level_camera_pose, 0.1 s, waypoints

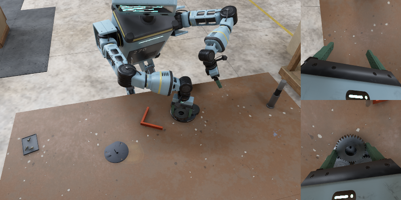R 172 1030 862, -2 99 -10, -96 0 27, 87. L 419 964 1075, 50 86 -4, -7 -1 -100, 101. Base. Camera 1078, -1 73 69, 100 1 0
R543757465498599490404500527087 L605741519550586496493499400101 B500500500

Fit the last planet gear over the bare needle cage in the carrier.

R543758465498599490404500527076 L605741519550587496493499400101
